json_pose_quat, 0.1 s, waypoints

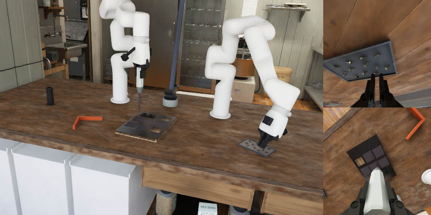R 399 -73 292, 0 0 -100, -55 -84 0, 34. L 449 549 46, 27 -30 -91, 75 66 0, 8. Camera 1652 373 604, -91 -24 -35, -27 96 5
{"right": {"position": [0.399, -0.073, 0.292], "rotation": [0.001, -0.958, 0.285, 0.001], "gripper": 0.034}, "left": {"position": [0.449, 0.549, 0.046], "rotation": [0.188, 0.405, 0.891, -0.085], "gripper": 0.008}}

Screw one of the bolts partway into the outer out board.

{"right": {"position": [0.399, -0.073, 0.293], "gripper": 0.000}, "left": {"position": [0.449, 0.549, 0.043], "rotation": [0.187, 0.422, 0.883, -0.089], "gripper": 0.009}}
